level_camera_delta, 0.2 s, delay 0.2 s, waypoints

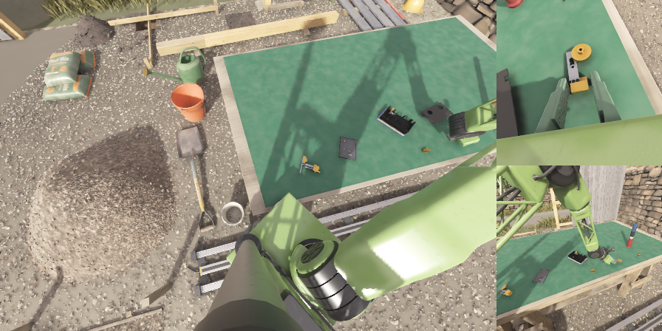R 1031 701 417, 75 65 15, 19 0 -98, 35. Base. Camera 713, 0 93 36, 100 0 0

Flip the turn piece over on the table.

R502502501500500499492
